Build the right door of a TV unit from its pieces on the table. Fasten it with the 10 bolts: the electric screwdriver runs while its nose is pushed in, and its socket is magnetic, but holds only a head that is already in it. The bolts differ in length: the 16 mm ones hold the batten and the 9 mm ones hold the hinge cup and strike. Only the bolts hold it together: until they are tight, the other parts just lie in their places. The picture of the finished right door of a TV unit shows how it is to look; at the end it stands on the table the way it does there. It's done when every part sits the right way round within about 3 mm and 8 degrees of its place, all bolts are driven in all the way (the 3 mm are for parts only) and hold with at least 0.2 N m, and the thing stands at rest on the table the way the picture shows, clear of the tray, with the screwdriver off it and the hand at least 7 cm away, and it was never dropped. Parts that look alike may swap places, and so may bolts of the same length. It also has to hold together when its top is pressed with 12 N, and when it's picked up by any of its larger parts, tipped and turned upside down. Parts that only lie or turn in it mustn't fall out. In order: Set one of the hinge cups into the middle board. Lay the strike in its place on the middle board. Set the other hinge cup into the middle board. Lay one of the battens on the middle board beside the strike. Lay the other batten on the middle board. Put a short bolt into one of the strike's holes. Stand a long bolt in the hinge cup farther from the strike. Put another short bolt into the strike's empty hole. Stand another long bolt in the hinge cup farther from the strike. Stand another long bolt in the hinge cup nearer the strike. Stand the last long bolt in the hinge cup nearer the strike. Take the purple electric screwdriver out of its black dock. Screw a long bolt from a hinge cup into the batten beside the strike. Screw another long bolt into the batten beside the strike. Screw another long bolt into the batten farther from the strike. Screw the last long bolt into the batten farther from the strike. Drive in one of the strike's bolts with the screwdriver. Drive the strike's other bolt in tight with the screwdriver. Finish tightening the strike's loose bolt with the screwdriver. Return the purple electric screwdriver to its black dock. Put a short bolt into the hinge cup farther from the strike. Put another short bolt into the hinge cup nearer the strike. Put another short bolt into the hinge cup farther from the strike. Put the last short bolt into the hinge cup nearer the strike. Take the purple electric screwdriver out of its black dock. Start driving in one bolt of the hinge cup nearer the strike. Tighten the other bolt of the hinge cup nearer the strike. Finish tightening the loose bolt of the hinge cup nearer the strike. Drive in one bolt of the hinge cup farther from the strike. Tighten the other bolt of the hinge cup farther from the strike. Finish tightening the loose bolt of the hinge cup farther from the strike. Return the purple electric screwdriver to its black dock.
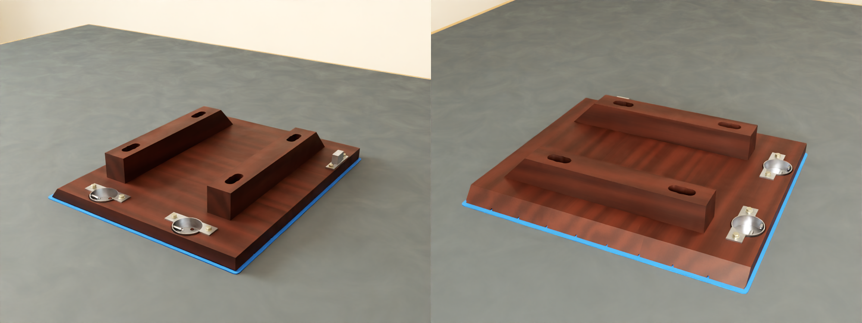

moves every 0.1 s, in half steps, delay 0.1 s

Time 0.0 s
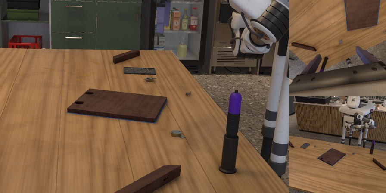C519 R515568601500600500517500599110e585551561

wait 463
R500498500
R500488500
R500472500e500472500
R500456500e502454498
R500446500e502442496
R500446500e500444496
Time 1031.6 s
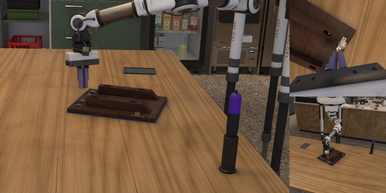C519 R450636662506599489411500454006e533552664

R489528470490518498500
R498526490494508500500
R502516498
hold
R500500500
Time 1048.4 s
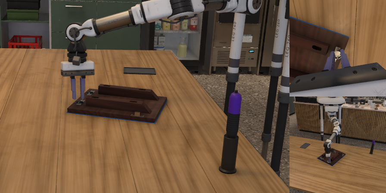C519 R447641654505599486405500467018e530558666

R500452498
R500472498
R500486498
hold
hold
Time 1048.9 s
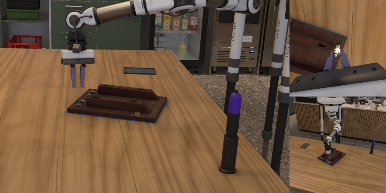C519 R447632654505599486405500467018e532552665

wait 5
B502503500
B505510500
B508519500
B512526500
B515532500
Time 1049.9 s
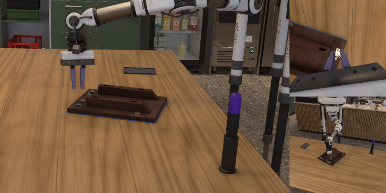C519 R448632649505599486405500467018e532552661

B518537500
B519539500
B519540500
B517538500
B515534500
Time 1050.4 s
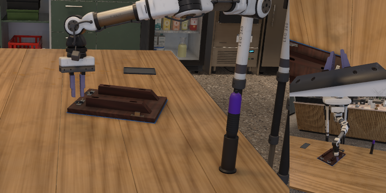C519 R450632627505599486405500467018e534552640

B513528500
B510521500
B507513500
hold
hold
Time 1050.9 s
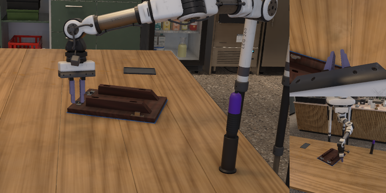C519 R452632614505599486405500467018e536552625

hold
hold
hold
hold
hold
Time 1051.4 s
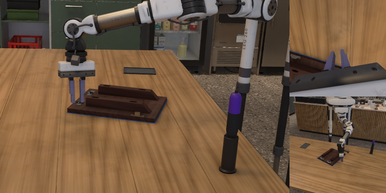C519 R452632614505599486405500467018e536552625

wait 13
R502500498500500500540
R512494492500496500540
R526488483500492500540
R545480471502488500540
R561474463504484502540
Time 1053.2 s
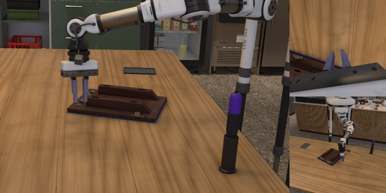C519 R455631612505599486407500464028e538551623

R573470454504480502540
R579468450502478500529
R583468450502478500500
R585468452504478502500
R589468448504476502500
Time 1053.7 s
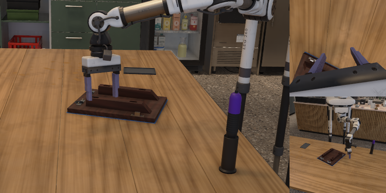C519 R475623600506599490415500448078e556541610

R591468444504476500500
R589470444504478500500
R585470446502478502500
R583468448502478502500
R583466448502478502500
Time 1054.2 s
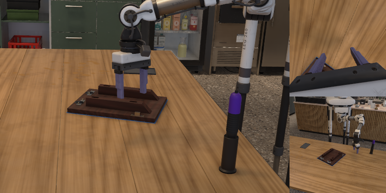C519 R498615586505600493428499431078e578533601

R585470446504476502500
R585472444502476502500e580496490
R585470446502478500500
R587470448502478502500
R587468452502478502500e578500500
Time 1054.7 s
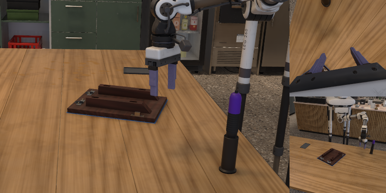C519 R520606572505600497443500418078e599529599

R587468454502478502500e578512498
R583468450502478502500
R581466448502476502500
R583466448502476502500
R585466448502478502500
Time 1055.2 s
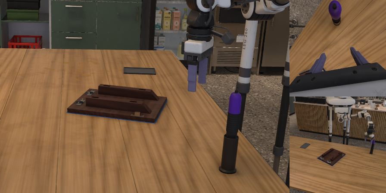C519 R542598559503600499462500408078e618528600

R583470448500478502500
R579476452500480502500
R567498461500482502500
R553520469500486502500
R528534481
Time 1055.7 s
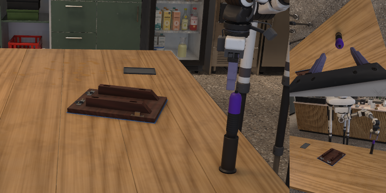C519 R561593547500600500479500402078e630526603

R508532492500498500500
R498520500
hold
hold
hold
hold
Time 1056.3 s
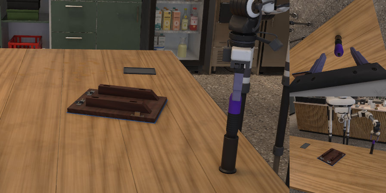C519 R564598545500600500481500402078e632530603

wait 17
R500500500500500500468
R500510498
R498524498
R498538498
R498544498
R498546498
R498544498
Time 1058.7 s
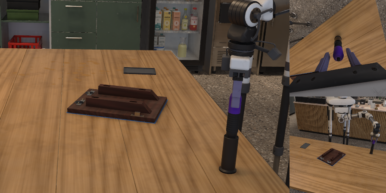C519 R563605545500600500481500402046e632533601

R500538500500498500500
R500530500
R500518500
hold
hold
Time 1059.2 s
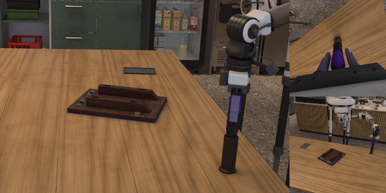C519 R563614545500600500481500402046e632537600

R502500500
hold
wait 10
R500500500500500500460
R500500500500500500460
R500500500500500500460
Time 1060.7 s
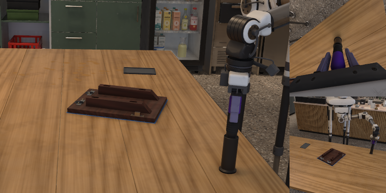C519 R563614545500600500481500402046e632537600

R500500500500500500463
hold
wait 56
R500494500
R500482498
R500466496
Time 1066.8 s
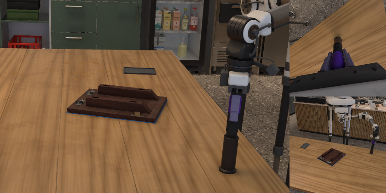C519 R563614544500600500481500402032e632537600

R500452498
R498438498
R500422496
R500410498
R502402502e500468510
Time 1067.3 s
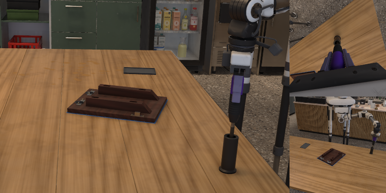C519 R563599544500600500481500402032e631531602

R492410514500504500500e500482508
R473430529500510500500
R451460545500514500500
R433486557500520500500e482502492
R425508566500522500500e480524482
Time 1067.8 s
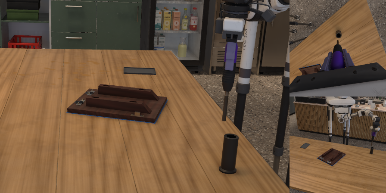C519 R557581551500600500474500403032e630525604

R421516568500524500500
R421518570500524500500
R422514574500522500500
R422512574502522500500
R422512572502524500500
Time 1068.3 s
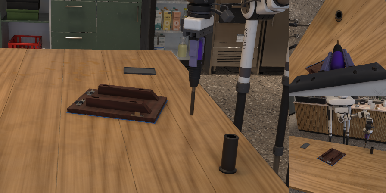C519 R536585569500600500454500411032e622528600

R422512572500524500500
R424510572500522502500
R425508570500522502500
R427508568500524500500
R425510566500524500500
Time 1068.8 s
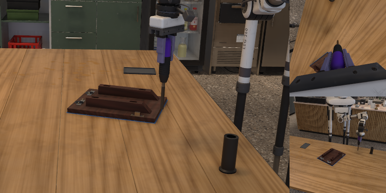C519 R516588587500600500437500422032e607529598

R421512566500524500500
R421514568500524500500
R421514570500522500500
R424514572500522500500
R424512572500524502500
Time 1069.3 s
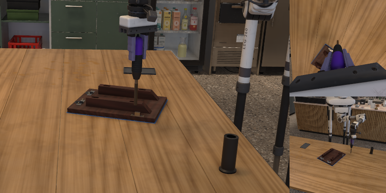C519 R496592605501600500422500438032e588532599

R422512572500524502500
R422510574500522500500
R424510574500522500500
R427512570500524500500
R425514568500524502500
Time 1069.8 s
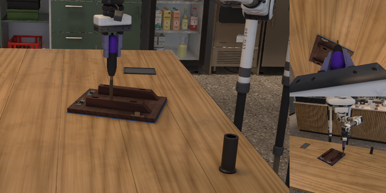C519 R476596624501600500411501455032e566535605

R421514570500522502500
R420512572500522500500
R423510570500524500500
R429510566500522502500
R437512561500518502500
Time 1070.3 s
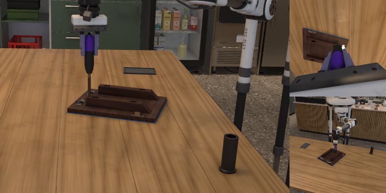C519 R456600642501600500403501475032e545540619

R451516549500514500500
R471520529500510500500
R486516508
hold
R500500500
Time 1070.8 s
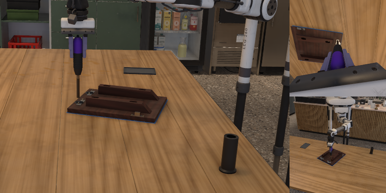C519 R447604651501600500401501484032e534544629

hold
hold
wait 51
R500500504498500500500
R498506512494500498500
R496512518490500496500
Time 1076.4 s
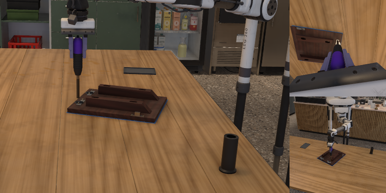C519 R447605651501600500401501484032e534544629

R496518518492500496500
R498516512494500498500
R500508504
hold
hold
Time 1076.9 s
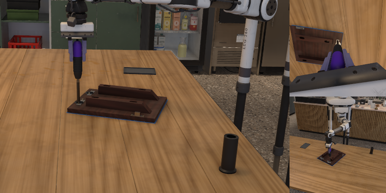C519 R446609654503600494401502484032e531545633

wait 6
R500500502
R500502504
R500504502
R502502500
hold
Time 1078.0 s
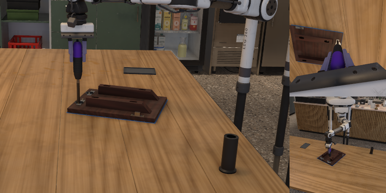C519 R446609655503600494401502484032e531545633

R502498500
hold
R500500500
R500500500500494500500
R500500500500486500500
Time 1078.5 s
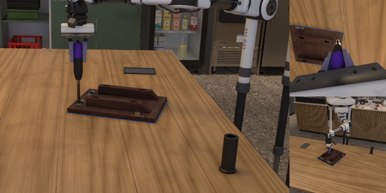C519 R447610654503600494401502484032e531545632

R500500498500472502500
R502500498500460502500
R502500498498448504500
R500500500498438504500
R500502500498428504500
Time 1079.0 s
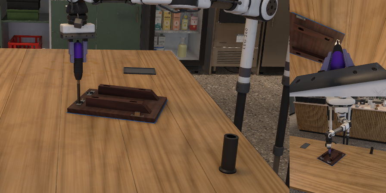C519 R447610654503600494410500457032e531545632

R500502502498422506500
R500502502496418506500
R500502500498418506500
R502502496502434506500
R504502490506458506500
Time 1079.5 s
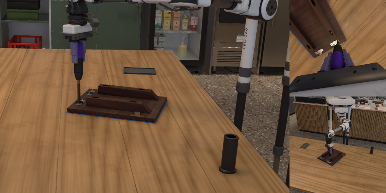C519 R447610655503600494459496409032e531544633

R504502488508472504500
R504504488508474504500
R502504492504460502500
R500502496502440502500
R500502500500426500500
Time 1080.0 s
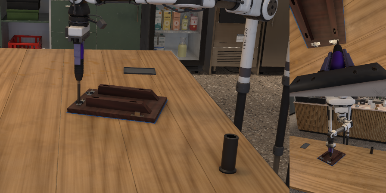C519 R448610653500600501492501400032e535544628

R500504500498426500500
R500504500498448500500
hold
hold
R500502498500500500500
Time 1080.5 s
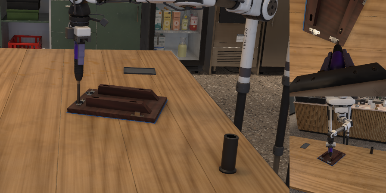C519 R448610653499600501541501409032e535543629

hold
hold
hold
hold
hold
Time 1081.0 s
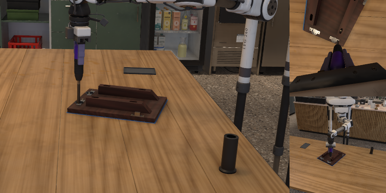C519 R448610653499600501541501409032e535543628

R500500500498496500500
R500498500498490500500
R500498500500486500500
R500496500500482500500
R500498500500474500500
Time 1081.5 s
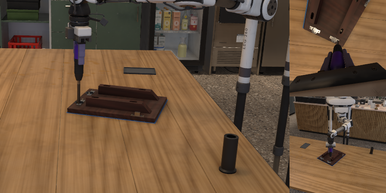C519 R448610653499600501547501412032e535542628

R500500502498466500500
R500500500500460500500
R502500500500454500500
R500500500500448500500
R500498502500448500500
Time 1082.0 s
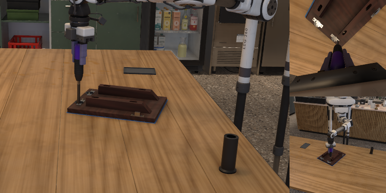C519 R448610653499600501572501431032e535542629

R500500502500464500500
hold
hold
hold
hold
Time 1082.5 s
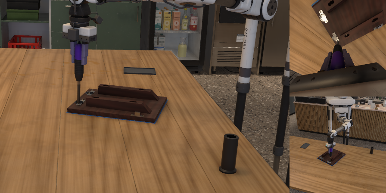C519 R448610653499600500587501452032e535541629

hold
hold
hold
hold
hold
R500502500
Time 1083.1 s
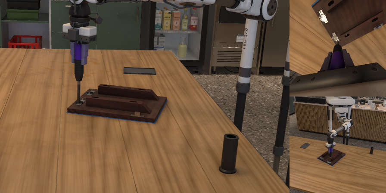C519 R448610653499600500587501451032e535541629

R500506498
R500508498
R500510498
hold
hold
hold
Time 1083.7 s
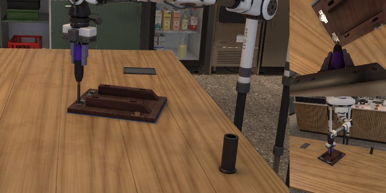C519 R448611653499600501587501451032e535541629

hold
hold
hold
hold
hold
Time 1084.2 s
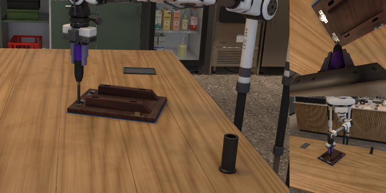C519 R448611653499600501587501451032e535541629

hold
hold
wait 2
R500502498
R500498498
hold
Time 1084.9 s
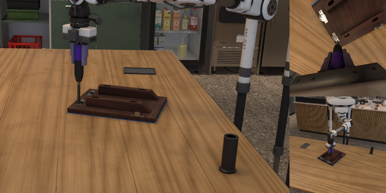C519 R448611653499600501587501451032e535541629

hold
hold
hold
hold
hold
hold
